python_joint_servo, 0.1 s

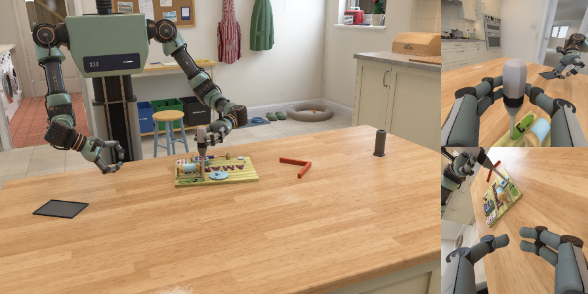R joints 16 -2 84 53 -96 57, 501 -30 106, -1 82 -57, 65 -43 -63, 14, tips 0 -16 130, 12 15 131, -12 15 130. L joints 5 30 80 114 -60 1, 572 251 173, 57 -81 -13, -82 -57 0, 27, tips 0 22 144, 12 -23 146, -12 -23 146. Torso joints 731. Base. Camera 1845 -94 617, -89 29 -34, 32 95 -4
right.servo_j([0.273, -0.038, 1.462, 0.932, -1.676, 1.001])
right.gripper.move(0.014)
right.move_thumb(0.000, -0.016, 0.130)
right.move_index(0.012, 0.015, 0.131)
right.move_middle(-0.012, 0.015, 0.130)
left.servo_j([0.090, 0.528, 1.404, 1.981, -1.041, 0.011])
left.gripper.move(0.027)
left.move_thumb(0.000, 0.022, 0.144)
left.move_index(0.012, -0.023, 0.146)
left.move_middle(-0.012, -0.023, 0.146)
torso.move(0.731)
base.move(0.000, 0.000, 0.000)

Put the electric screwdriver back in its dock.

right.servo_j([0.273, -0.038, 1.474, 0.933, -1.683, 1.011])
right.gripper.move(0.018)
right.move_thumb(0.000, -0.019, 0.130)
right.move_index(0.012, 0.018, 0.131)
right.move_middle(-0.012, 0.018, 0.130)
left.servo_j([0.088, 0.535, 1.420, 1.981, -1.035, 0.024])
left.gripper.move(0.013)
left.move_thumb(0.000, -0.009, 0.128)
left.move_index(0.012, 0.002, 0.136)
left.move_middle(-0.012, 0.003, 0.136)
